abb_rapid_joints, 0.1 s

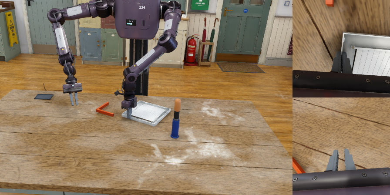R joints 47 76 -103 100 -1 -9 -108, 429 -342 107, 52 24 -82, 43 -90 0, 14. L joints 64 -2 -124 64 -50 -10 -135, 385 -13 17, -1 1 -100, -91 42 1, 2. Torso joints 888. Base. Camera 1906 156 862, -91 -4 -42, -6 100 4
T_ROB_R: MoveAbsJ [47.2,76.4,-103.3,99.5,-0.8,-8.6,-107.9], vmax, fine, tool0;
T_ROB_R: g_MoveTo 13.8;
T_ROB_L: MoveAbsJ [63.7,-1.6,-124.0,63.7,-49.9,-10.1,-135.4], vmax, fine, tool0;
T_ROB_L: g_MoveTo 1.5;
Set_torso [888.0];
Set_base [0.0,0.0,0.0];

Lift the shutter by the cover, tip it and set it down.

T_ROB_R: MoveAbsJ [47.2,76.4,-103.3,99.5,-0.9,-8.5,-107.9], vmax, fine, tool0;
T_ROB_L: MoveAbsJ [63.5,-1.7,-124.2,63.5,-49.5,-10.4,-135.4], vmax, fine, tool0;
T_ROB_L: g_MoveTo 13.5;
Set_base [0.0,0.2,0.0];
